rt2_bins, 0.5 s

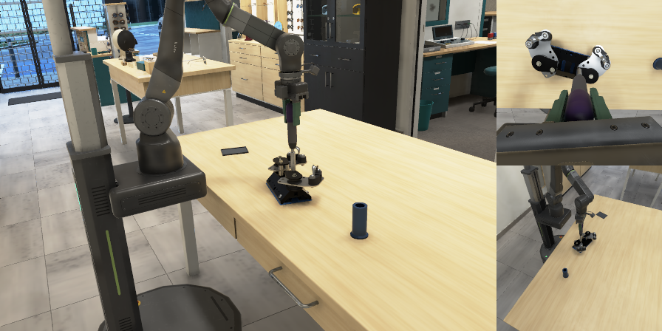R 437 -217 259, 0 0 -100, 11 -99 0, 35. Base. Camera -254 -1373 619, 39 85 -35, 90 -44 -7

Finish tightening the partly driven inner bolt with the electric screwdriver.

0 128 128 123 128 128 128 198 128 128 128
